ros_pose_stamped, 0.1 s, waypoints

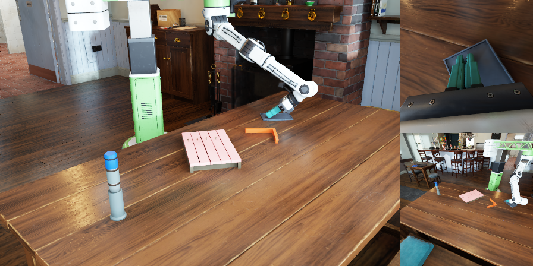R 529 -431 21, -73 29 -61, 37 93 0, 6. Base. Camera 47 -2172 625, 7 93 -36, 100 -9 -3
pose: {position: {x: 0.5291, y: -0.4315, z: 0.0214}, orientation: {x: -0.169, y: -0.882, z: -0.084, w: 0.432}}
gripper: {position: 0.0061}
base: {forward: 0.0000, left: 0.0000, turn_left: 0.000}

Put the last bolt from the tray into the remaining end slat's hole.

pose: {position: {x: 0.5292, y: -0.4317, z: 0.0428}, orientation: {x: -0.169, y: -0.883, z: -0.084, w: 0.431}}
gripper: {position: 0.0001}
base: {forward: -0.0002, left: 0.0002, turn_left: 0.001}
